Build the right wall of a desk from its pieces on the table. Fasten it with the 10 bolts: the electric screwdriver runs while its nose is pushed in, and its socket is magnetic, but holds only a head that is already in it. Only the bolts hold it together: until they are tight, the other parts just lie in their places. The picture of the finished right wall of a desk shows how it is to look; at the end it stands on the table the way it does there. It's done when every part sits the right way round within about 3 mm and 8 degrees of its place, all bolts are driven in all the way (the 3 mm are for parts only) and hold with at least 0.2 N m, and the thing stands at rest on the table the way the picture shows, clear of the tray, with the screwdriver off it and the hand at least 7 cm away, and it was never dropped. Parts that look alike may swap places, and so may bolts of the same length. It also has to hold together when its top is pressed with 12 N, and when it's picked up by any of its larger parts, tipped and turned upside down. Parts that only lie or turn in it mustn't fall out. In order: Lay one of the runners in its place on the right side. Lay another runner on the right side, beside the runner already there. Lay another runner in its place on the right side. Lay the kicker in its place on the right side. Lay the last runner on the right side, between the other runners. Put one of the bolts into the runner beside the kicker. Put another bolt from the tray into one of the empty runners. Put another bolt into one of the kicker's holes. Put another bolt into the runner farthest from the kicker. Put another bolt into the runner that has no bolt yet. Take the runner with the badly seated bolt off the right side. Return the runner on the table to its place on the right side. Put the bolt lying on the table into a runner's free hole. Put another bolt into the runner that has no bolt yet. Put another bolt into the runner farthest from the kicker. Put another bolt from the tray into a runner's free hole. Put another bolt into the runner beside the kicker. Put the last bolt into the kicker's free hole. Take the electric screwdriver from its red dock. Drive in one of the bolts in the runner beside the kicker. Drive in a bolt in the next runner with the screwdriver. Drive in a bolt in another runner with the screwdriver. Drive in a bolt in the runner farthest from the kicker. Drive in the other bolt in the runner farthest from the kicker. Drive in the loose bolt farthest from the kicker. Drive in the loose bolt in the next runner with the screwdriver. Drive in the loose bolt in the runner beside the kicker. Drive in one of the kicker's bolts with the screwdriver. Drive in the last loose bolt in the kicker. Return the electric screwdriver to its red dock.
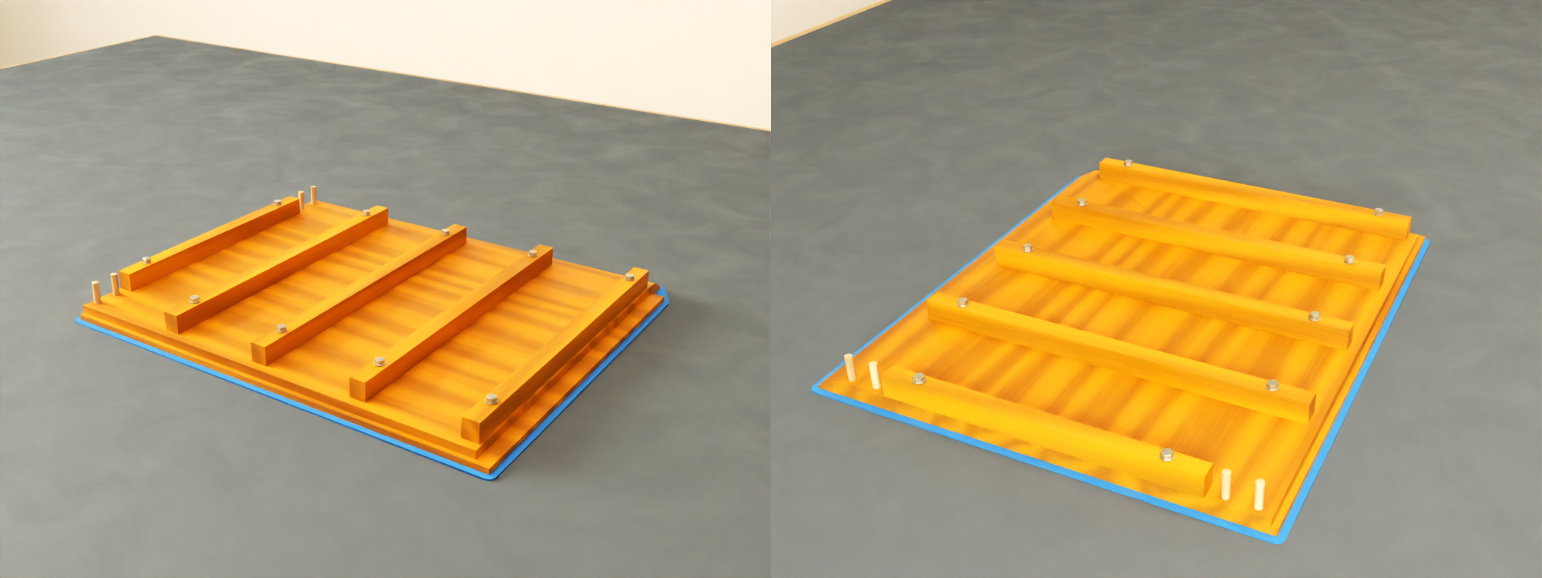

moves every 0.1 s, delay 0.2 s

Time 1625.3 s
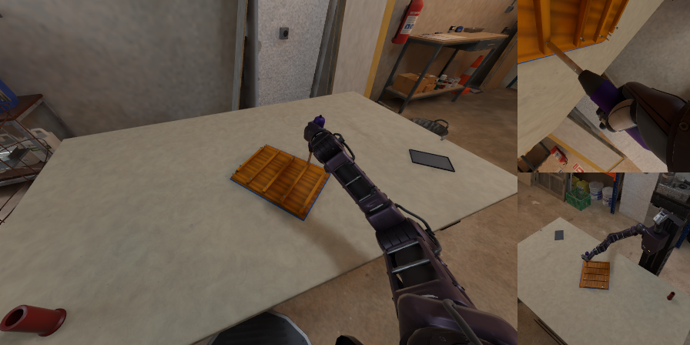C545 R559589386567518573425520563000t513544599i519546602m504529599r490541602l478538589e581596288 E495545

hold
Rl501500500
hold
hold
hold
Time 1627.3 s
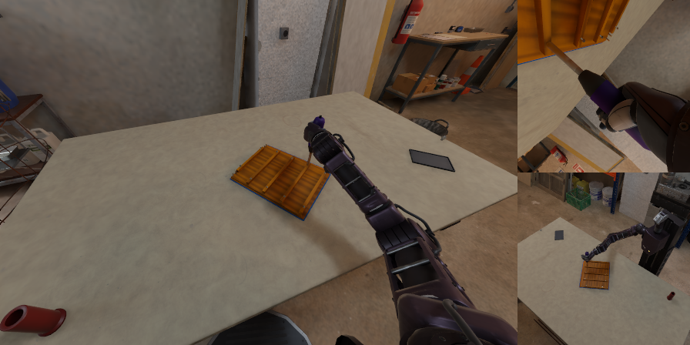C545 R559589386567518572425520564000t513544599i519546602m504529599r490541602l478538589e581596288 E495545

hold
R499504499
hold
Rm500498498
R499504500
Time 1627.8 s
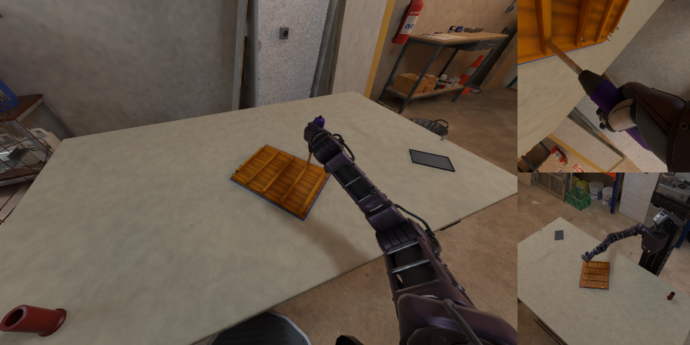C545 R559590386567518572425520563000t513544599i519546602m504529599r490541602l478538589e581597288 E495545

hold
R499505499l501499500
hold
Rm500499499
hold
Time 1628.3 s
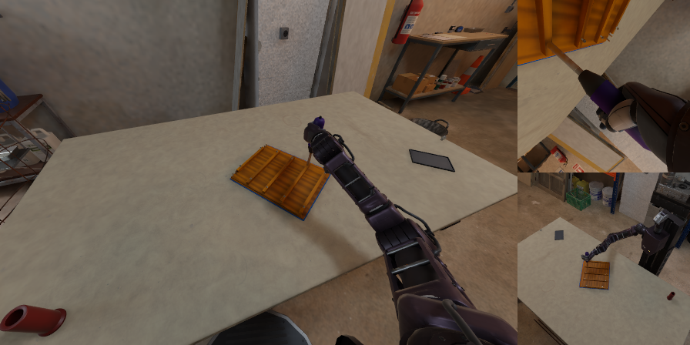C545 R559590386567518572425520563000t513544599i519546602m504529598r490541602l478538589e581597288 E495545

R499504500l502499499
Rm500499500
hold
hold
R499505500
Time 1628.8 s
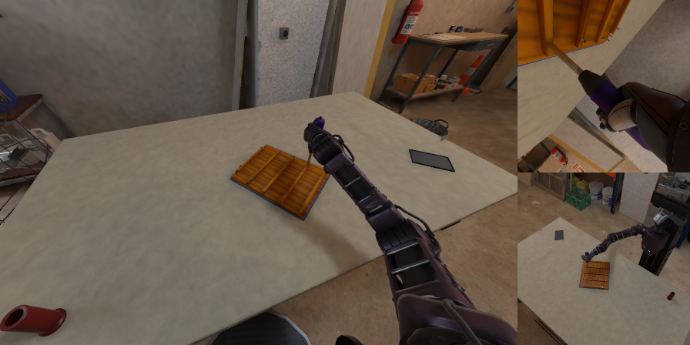C545 R559590386567518572425520564000t513544599i519546602m504529598r490541602l478538589e581597288 E495545

Rm500498499
hold
hold
hold
hold
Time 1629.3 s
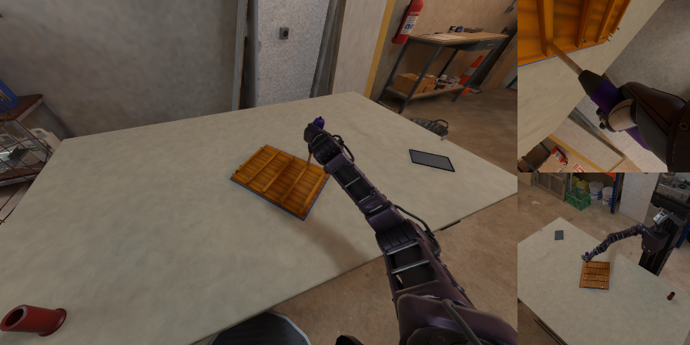C545 R559590387567518572425520563000t513544599i519546602m504529599r490541602l478538589e581597288 E495545

Rt507518489
R499504499500500499500
hold
R499505499t507518490
hold
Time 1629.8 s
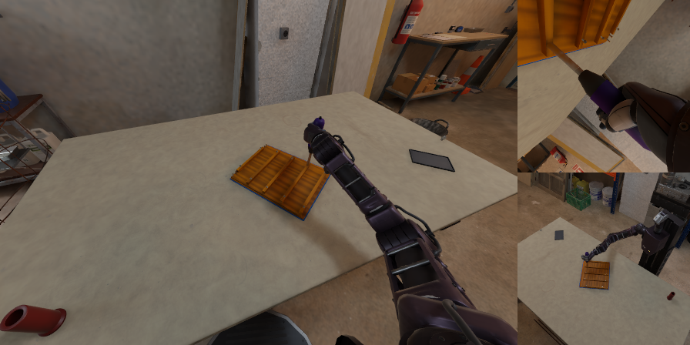C545 R559590387566518573425520563000t513545599i519546602m504529599r490541602l478538589e581597288 E495545

hold
R499504500
hold
hold
hold
hold
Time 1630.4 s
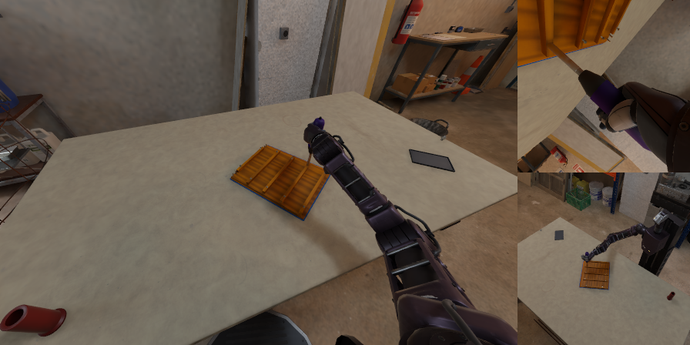C545 R559591387566518573425520563000t513544599i519546602m504529599r490541602l478538589e581597288 E495545

hold
R499505499
hold
hold
R499504500
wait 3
Rl501499500
hold
hold
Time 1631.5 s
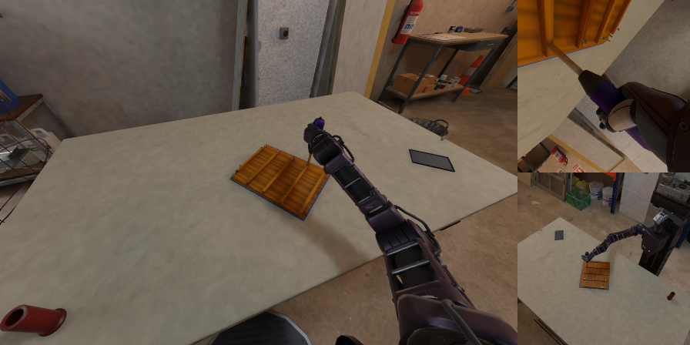C545 R559591386566518573425520563000t513544599i519546602m504529599r490541602l477538590e581597288 E495545

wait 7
Rl502499499
hold
hold
hold
hold
hold
hold
R499503500
R499500500
R497496501
R493492503
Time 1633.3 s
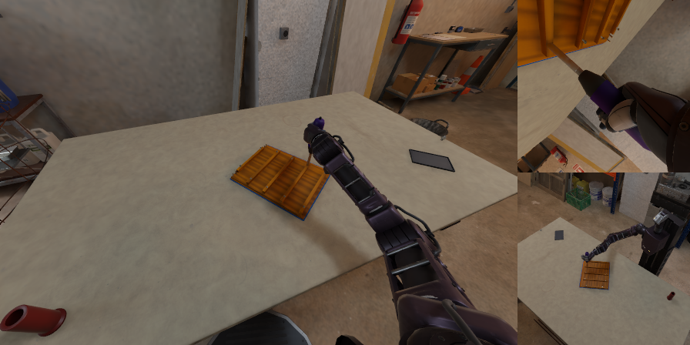C545 R559590387566518573425520563000t513544599i519546602m504529599r490541602l478538589e581597288 E495545

R487489507
R480485512
R475487515
R474492516
R478497513
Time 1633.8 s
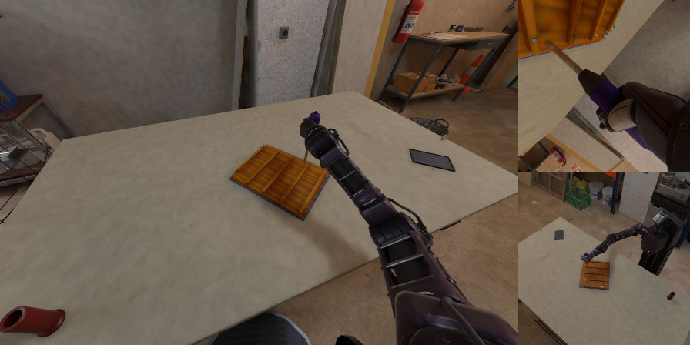C546 R553586391567517573426521563000t513544599i519546602m504529599r490541602l478538589e574594294 E495545

R484499509
R491499505
R496499501
Rm500498498
hold
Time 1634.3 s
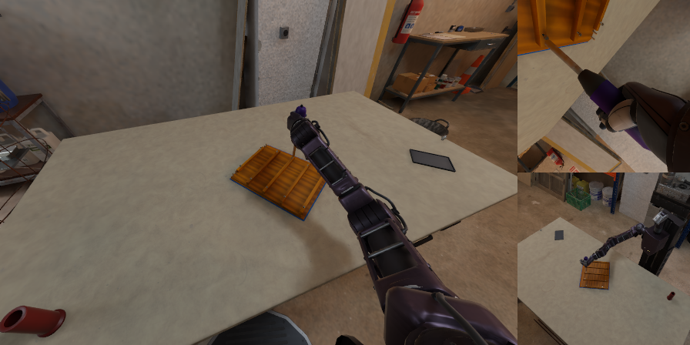C546 R545585397567517573426521563000t513544599i519546602m504529599r490541602l478538589e567593299 E495545

hold
hold
hold
hold
Rl500499500
Rm500499500
hold
hold
Rm500498499
hold
hold
hold
Rt506518490l502499499
hold
hold
Rl501498499
hold
Rm500498498l500498500
Rl500499500
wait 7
Rl501499500
hold
hold
Rm500499500
hold
hold
Rm500498499
hold
hold
hold
hold
hold
hold
Rl502499499
hold
hold
Rl501498499
hold
Rm500498498
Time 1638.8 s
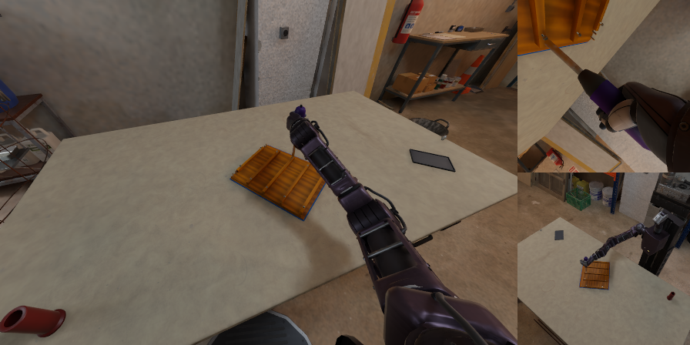C546 R545585397567517573426521563000t513544599i519546602m504529598r490541602l478538589e567593298 E495545

Rl501499500
hold
hold
hold
Rl501499499
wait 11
Rl500499500
hold
hold
hold
Rm500499500
hold
hold
Rm500498499l501499499
hold
hold
R498500499l501499500
R497502499m500498498
R497504499
R498504499
R499504499
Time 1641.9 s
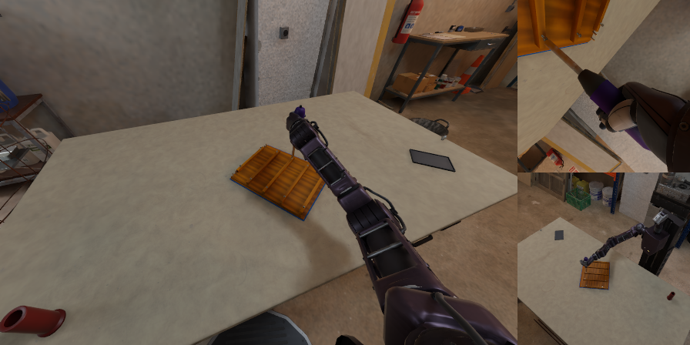C546 R544586397567517573426521563000t513544599i519546602m504529599r490541602l478538589e566594298 E495545

R499505498
R499506499
hold
hold
Rl502499499
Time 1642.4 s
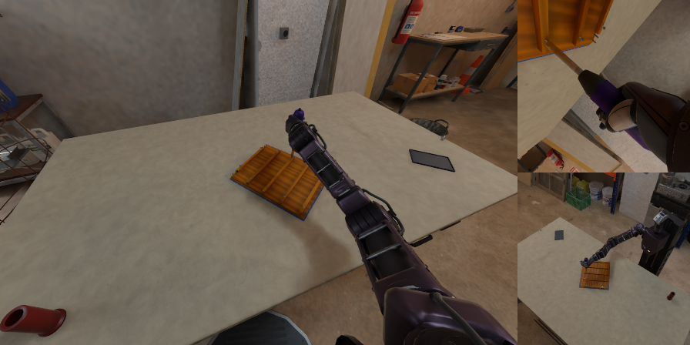C545 R544588397566517573425520563000t513544599i519546602m504529598r490541602l478538590e566595298 E495545

R500503499
Rm500499500
R499503499l501498500
R499504499m500499499
Rl501499500
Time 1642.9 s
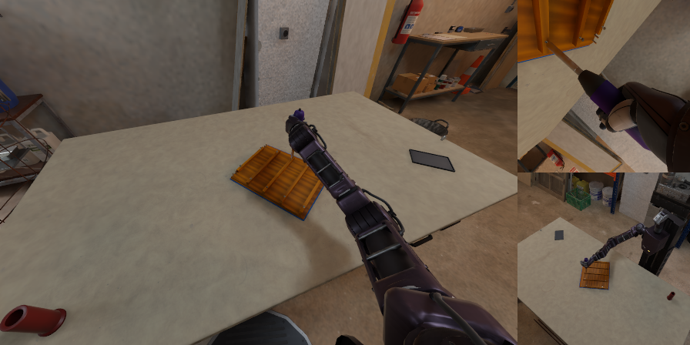C545 R544589397566518573425520563000t513544599i519546602m504529599r490541602l478538589e566595298 E495545

hold
hold
hold
R500504500
Rl502499499
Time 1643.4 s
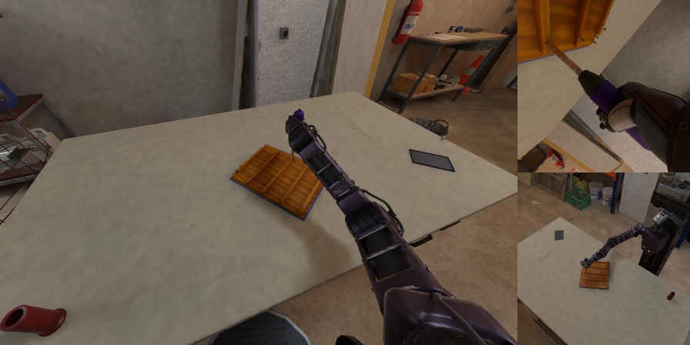C545 R544589397566518573425520563000t513544599i519546602m504529598r490541602l478538590e566595298 E495545

hold
hold
hold
hold
Rt507518490
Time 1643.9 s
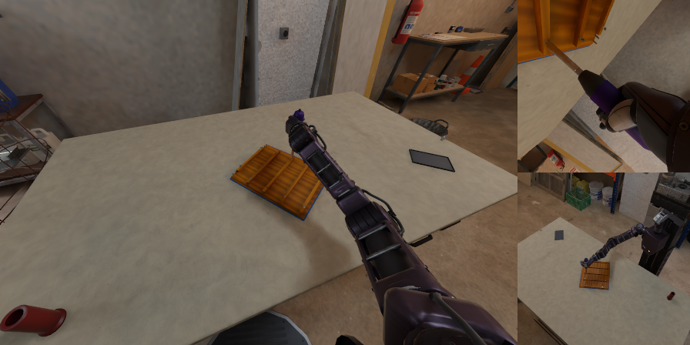C545 R544589397566518573425520563000t513544599i519546602m504529598r490541602l478538589e566595298 E495545

hold
R499503499
hold
hold
hold
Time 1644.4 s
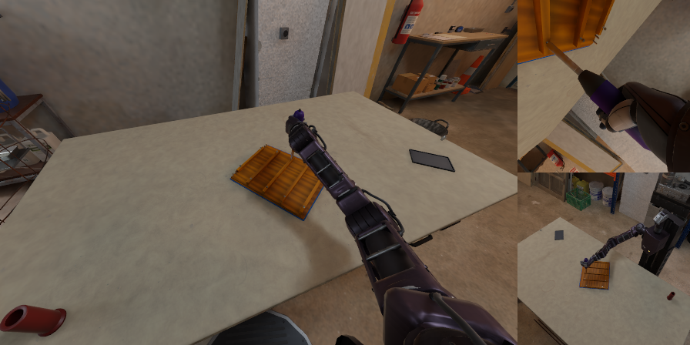C545 R544589397566518573425520563000t513544599i519546602m504529598r490541602l478538589e566595298 E495545

Rm500499500
hold
hold
hold
hold
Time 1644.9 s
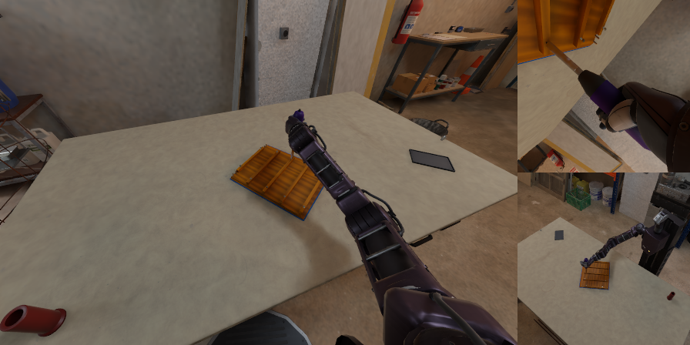C545 R544589397566518573425520563000t513544599i519546602m504529599r490541602l478538589e566595298 E495545

hold
hold
Rm500498499
hold
hold
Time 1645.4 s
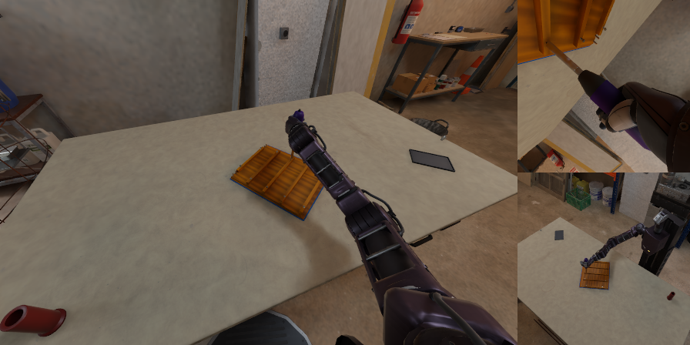C545 R544589397566518573425520563000t513544599i519546602m504529599r490541602l478538589e566595298 E495545

Rl501499500
R499503499
R499504499
hold
hold
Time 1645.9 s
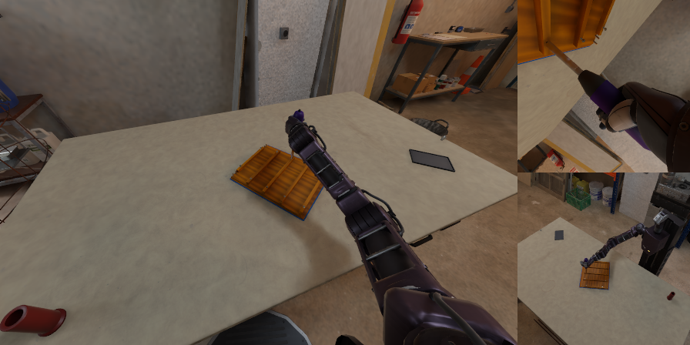C545 R544589397566518573425520563000t513544599i519546602m504529599r490541602l477538589e566595298 E495545

R500504500
hold
hold
R499504499
hold
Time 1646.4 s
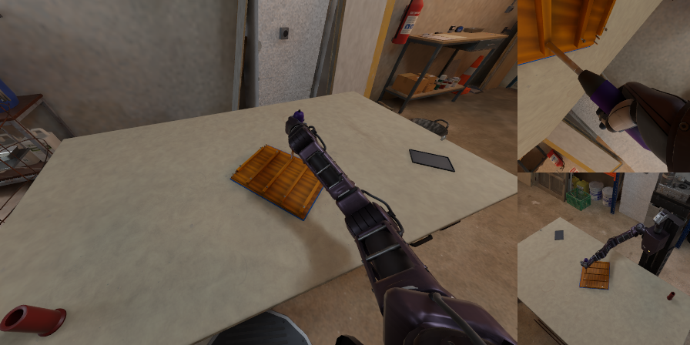C545 R544590397566518573425520563000t513544599i519546602m504529599r490541602l477538590e566595298 E495545

hold
R500504500
Rl502499499
R499504499
R499504499
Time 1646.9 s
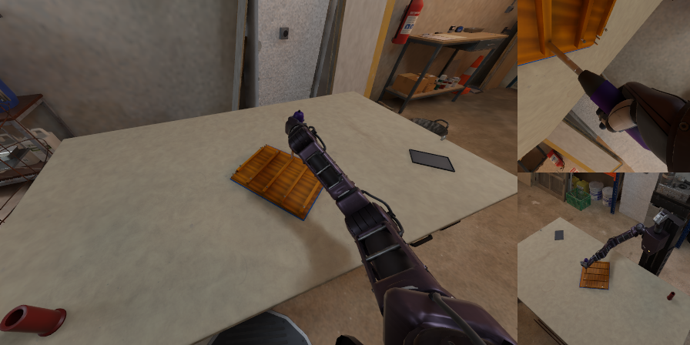C545 R544590397566518573425520563000t513544599i519546602m504529599r490541602l477538590e566595298 E495545

hold
hold
hold
R500505499m500498498
hold
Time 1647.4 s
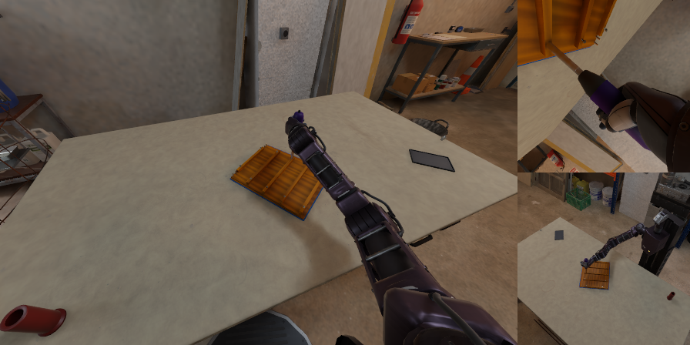C545 R544590397566518573425520563000t513544599i519546602m504529599r490541602l478538589e566595298 E495545

hold
R499504500
hold
hold
hold
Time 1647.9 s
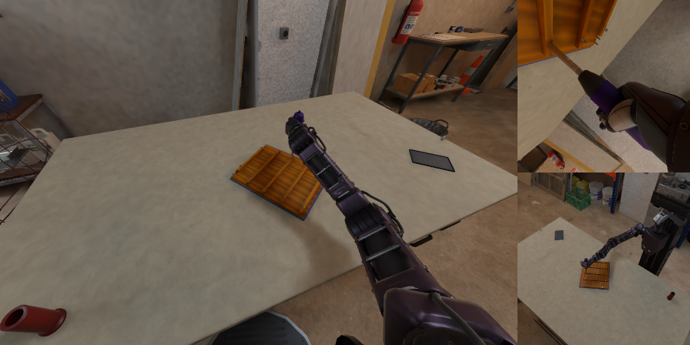C545 R544590397566518573425520563000t513544599i519546602m504529598r490541602l478538589e566596298 E495545

hold
hold
R500505499
hold
R499504499
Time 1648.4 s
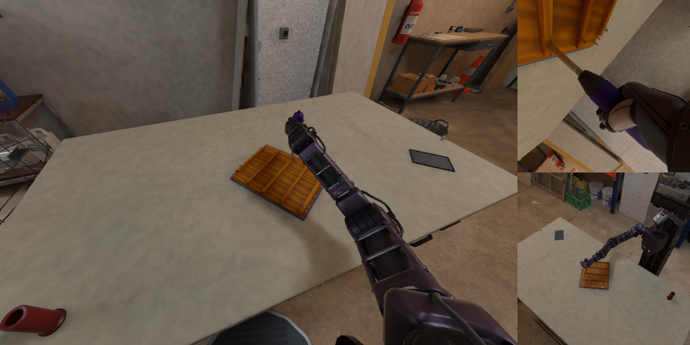C545 R544590397566518573425520563000t513544599i519546602m504529598r490541602l478538589e566596298 E495545

hold
Rm500499500
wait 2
Rm500498499
R499505500
hold
R499504499
Rm500498498
hold
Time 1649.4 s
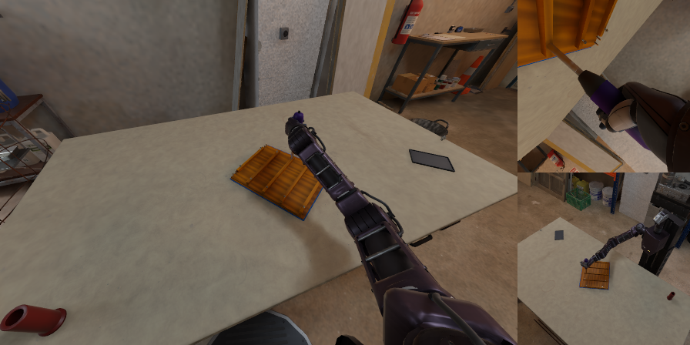C545 R544591397566518573425520563000t513544599i519546602m504529599r490541602l478538589e566596298 E495545

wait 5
Re495507497
hold
R499505500
hold
Rl501499500
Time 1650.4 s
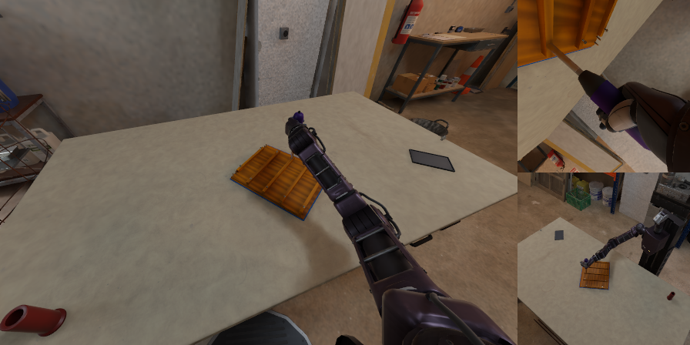C545 R544591397566518573425520563000t513544599i519546602m504529598r490541602l478538589e565597298 E495545

hold
hold
Rm500499500
hold
hold
Rm500498499
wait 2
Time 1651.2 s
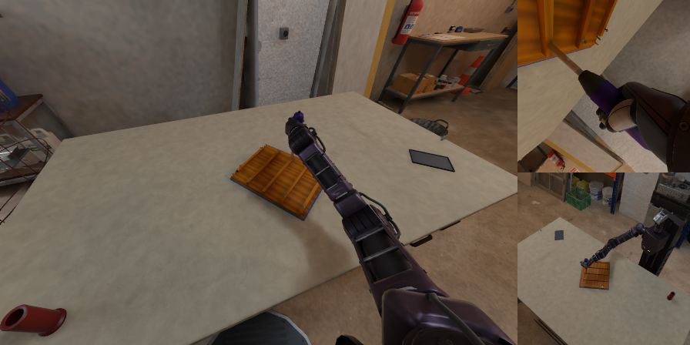C545 R544591397566518573425520563000t513544599i519546602m504529599r490541602l478538589e565597298 E495545

Rl502499499
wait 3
R499504499l502499500
R499500499m500498498
R498496500
R494492504
R489488508m500499499
R481484511
R475484513502500501500
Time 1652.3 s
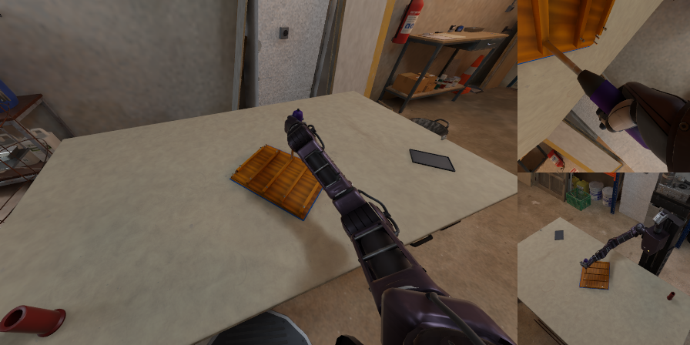C546 R542588399567518572426522563000t513544599i519546602m504529598r490541602l479539590e563595299 E495545

R474491514l501498499
R477496514
R483498510
R489499505l500499500
hold
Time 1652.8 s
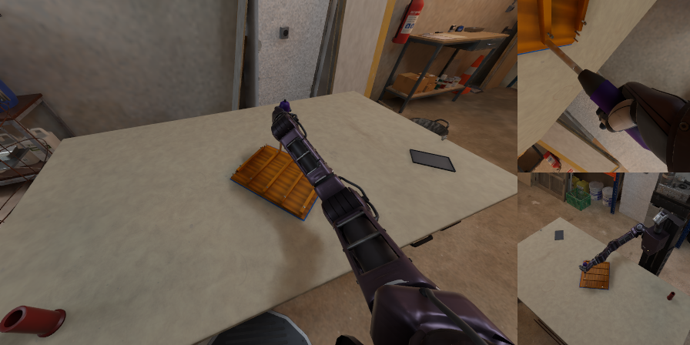C546 R531585406567517573426521564000t513544599i519546602m504529598r490541602l479538589e551589305 E495545

R498498499
Rl501499500
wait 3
Rm500499500l502499499
hold
hold
Rl501498499
hold
hold
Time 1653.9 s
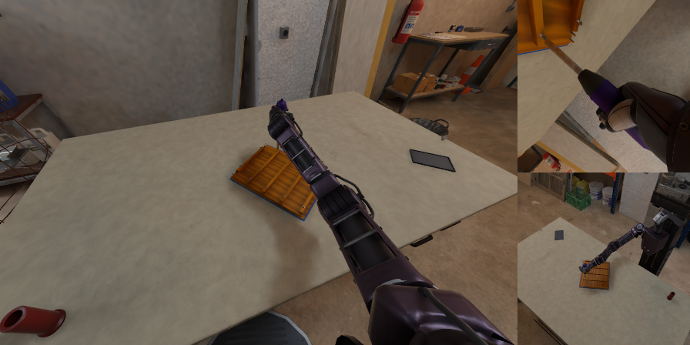C546 R530585407567517573425520563000t513544599i519546602m504529598r490541602l478538590e550589305 E495545

hold
hold
hold
hold
hold
Rm500498499
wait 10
Rl501499500
Rm500498498
hold
hold
Rm500499499
hold
hold
hold
Rl502499499
hold
hold
Rl501498499
hold
hold
hold
hold
Rl501499500
hold
R498500498m500499500
R498503498
R498504499
R499504499
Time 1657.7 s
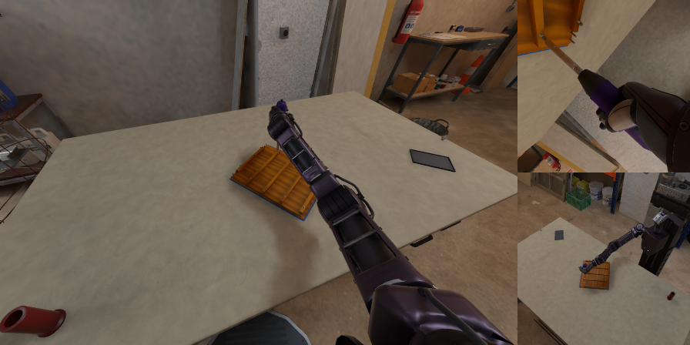C546 R530586407567517573425520563000t513544599i519546602m504529599r490541602l478538590e550589305 E495545

R499505498
R499505498
R499506499
hold
hold
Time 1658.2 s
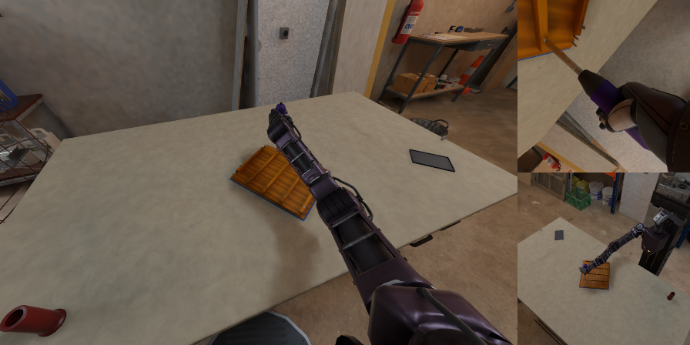C545 R530588407566517573425520563000t513544599i519546602m504529599r490541602l478538590e549590305 E495545

R500503499
R500504499
hold
hold
R499504499
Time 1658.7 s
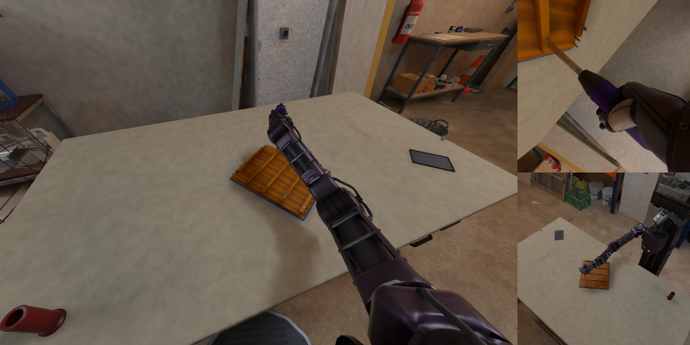C545 R530589407566517573425520563000t513544599i519546602m504529599r490541602l478538590e549590305 E495545

Rl502499499
R499504499
hold
R499504499l502498499
R499505499
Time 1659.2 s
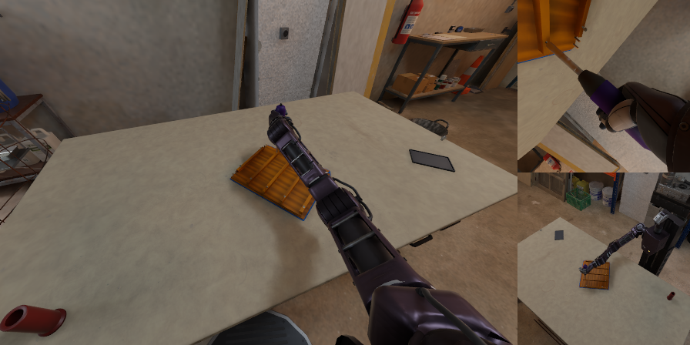C545 R530589407566517573425520563000t513544599i519546602m504529599r490541602l478538589e549591305 E495545

hold
Rm500498499
Rl501499500
hold
hold
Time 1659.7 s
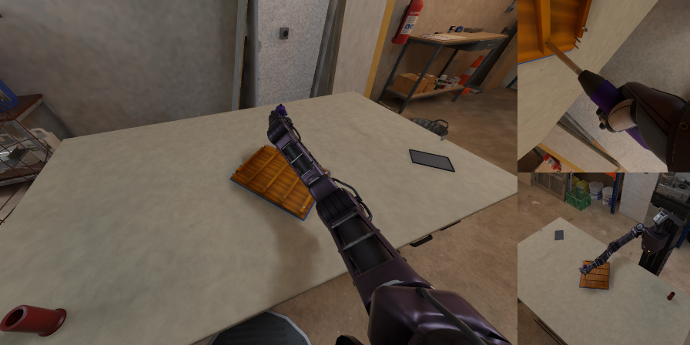C545 R530589407566517573425520563000t513544599i519546602m504529599r490541602l478538589e549591305 E495545

Rl502499499
hold
hold
hold
hold
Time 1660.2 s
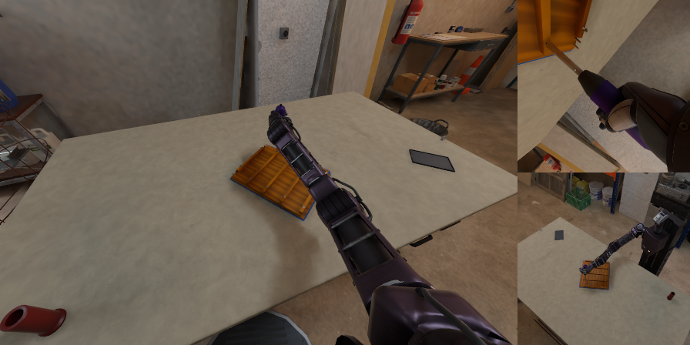C545 R530589407566517573425520563000t513544599i519546602m504529599r490541602l478538589e549591305 E495545

Rm500498498
hold
hold
Rm500499499
hold
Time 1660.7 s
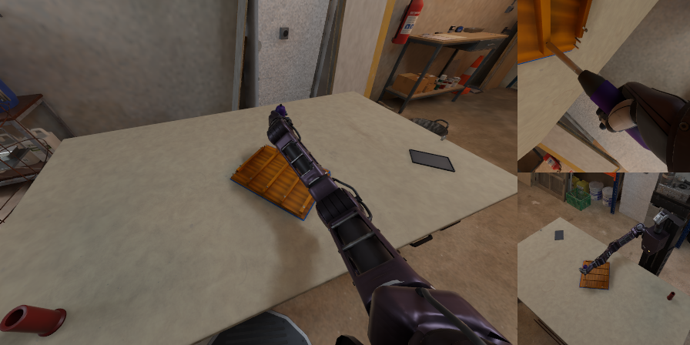C545 R530589407566517573425520563000t513544599i519546602m504528598r490541602l478538589e549591305 E495545

Rl501499500
hold
hold
hold
hold
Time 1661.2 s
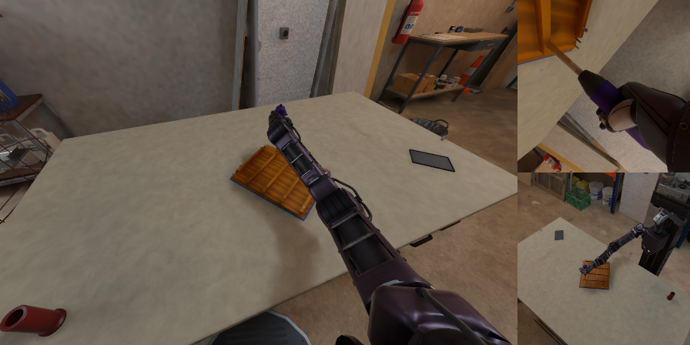C545 R530589407566517573425520563000t513544599i519546602m504529598r490541602l478538590e549591305 E495545

hold
R500504499
hold
hold
R499504499
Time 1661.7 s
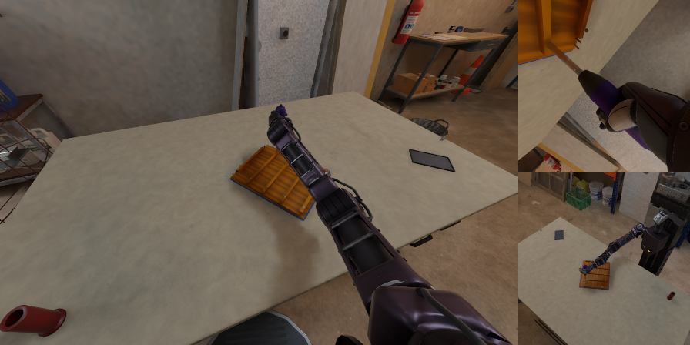C545 R530590407566517573425520563000t513544599i519546602m504529598r490541602l478538590e549591305 E495545

hold
hold
Rm500499500l502499499
R499504499
hold
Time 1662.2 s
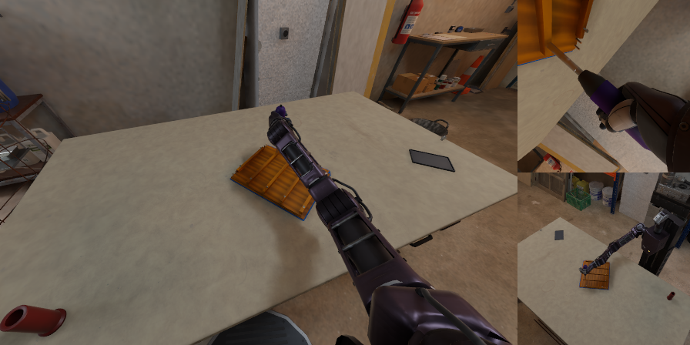C545 R530590407566517573425520563000t513544599i519546602m504529598r490541602l478538590e549591305 E495545

hold
R499504499
hold
hold
R499504500
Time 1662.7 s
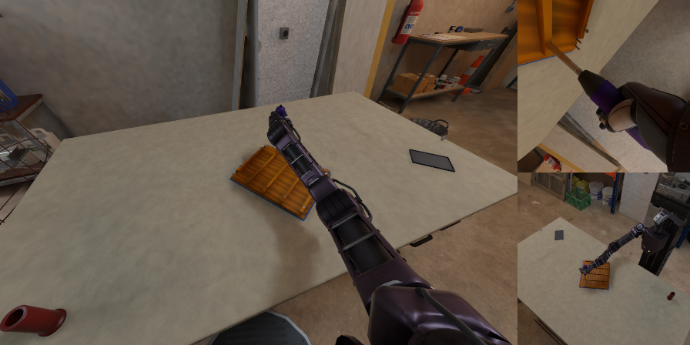C545 R530590407566517573425520563000t513544599i519546602m504529599r490541602l478538589e549591305 E495545

Rm500498499
R499504499
hold
R500504499
hold
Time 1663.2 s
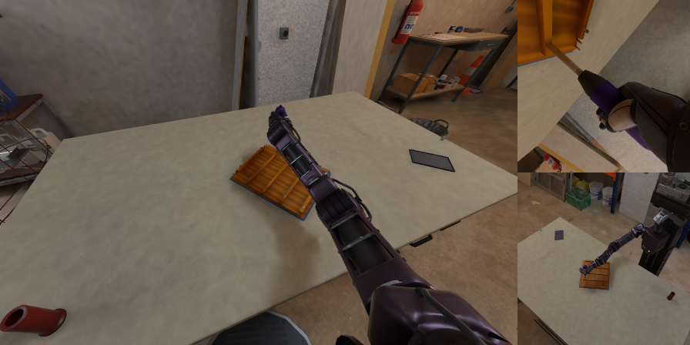C545 R530590407566517573425520563000t513544599i519546602m504529599r490541602l478538589e549591305 E495545

R499505499
hold
R499504499
Rm500498498l501499500
hold
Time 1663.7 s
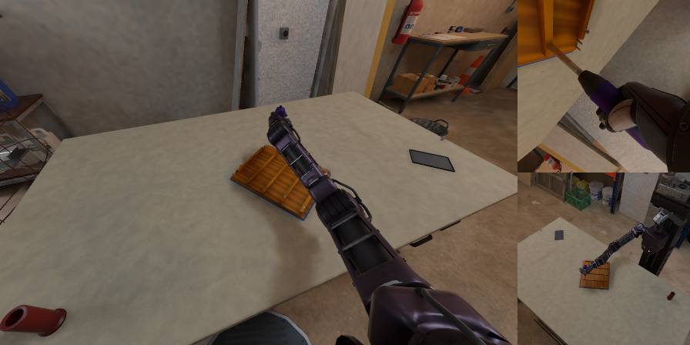C545 R530591407566517573425520563000t513544599i519546602m504529599r490541602l478538589e549591305 E495545

R500504499500500499500
hold
Rm500499500
hold
R499505500
